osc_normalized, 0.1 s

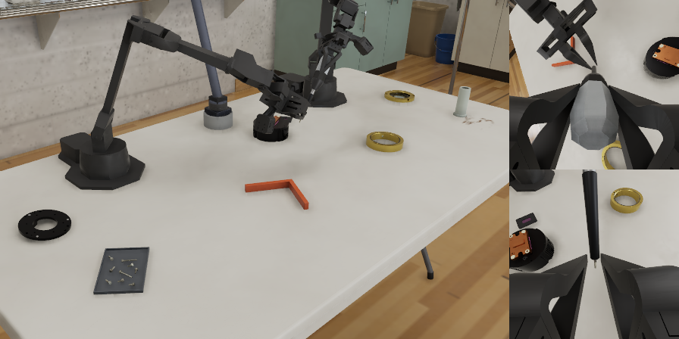R 366 -11 138, -2 72 -69, 100 4 2, 16. L 361 85 253, 5 -57 -82, -76 51 -40, 33. Camera 1310 -1138 703, -63 63 -45, 70 71 2

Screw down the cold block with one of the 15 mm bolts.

[0.005, -0.029, 0.022, 0.000, 0.000, 0.000, 0.46, -0.004, 0.003, -0.009, 0.003, 0.001, -0.004, 0.13]
